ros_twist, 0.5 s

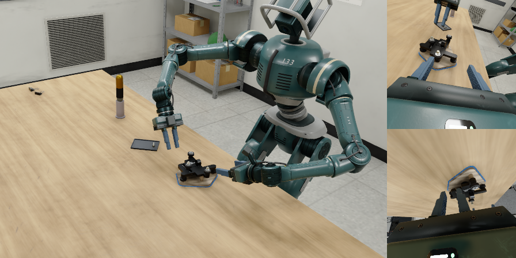R 538 -103 90, 12 57 -81, -98 20 0, 25. L 463 140 98, 0 -93 -37, -100 0 0, 80. Base. Camera 1401 1041 948, -57 -67 -48, -78 62 6

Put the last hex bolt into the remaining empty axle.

right_twist: {linear: {x: -0.005, y: -0.108, z: -0.025}, angular: {x: -0.57, y: 0.18, z: -0.34}}
right_gripper: {position: 0.026}
left_twist: {linear: {x: 0.000, y: 0.000, z: 0.000}, angular: {x: 0.00, y: 0.00, z: 0.00}}
left_gripper: {position: 0.080}
cmd_vel: {linear: {x: 0.000, y: 0.000}, angular: {z: 0.000}}
